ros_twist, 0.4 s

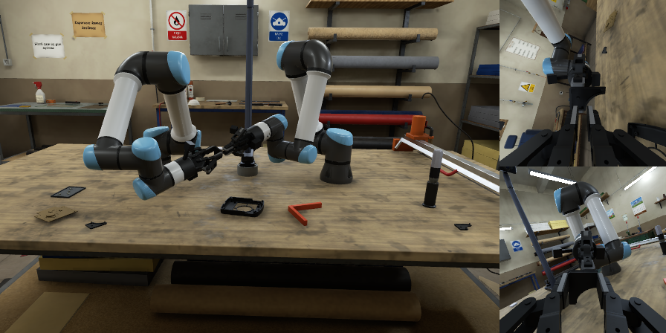R 420 -106 965, -67 70 25, 61 72 -34, 37. L 376 -53 973, 69 -68 -25, -41 -8 -91, 11. Camera 1589 66 1260, -96 -3 -28, -4 100 1

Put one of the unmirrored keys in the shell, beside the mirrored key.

right_twist: {linear: {x: 0.000, y: 0.000, z: 0.000}, angular: {x: 0.00, y: 0.00, z: 0.00}}
right_gripper: {position: 0.028}
left_twist: {linear: {x: 0.027, y: -0.025, z: -0.008}, angular: {x: 0.01, y: 0.00, z: 0.01}}
left_gripper: {position: 0.011}
